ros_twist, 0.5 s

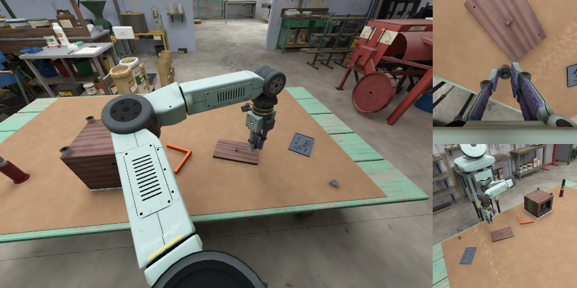R 672 -201 128, 0 0 -100, 49 -87 0, 24. Base. Head -6 43. Camera 239 -9 553, 73 -8 -68, -11 -99 0

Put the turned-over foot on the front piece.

twist: {linear: {x: 0.089, y: 0.195, z: 0.089}, angular: {x: 0.00, y: 0.00, z: 0.00}}
gripper: {position: 0.000}
cmd_vel: {linear: {x: 0.000, y: 0.000}, angular: {z: 0.000}}
head: {pan: 0.00, tilt: 0.00}
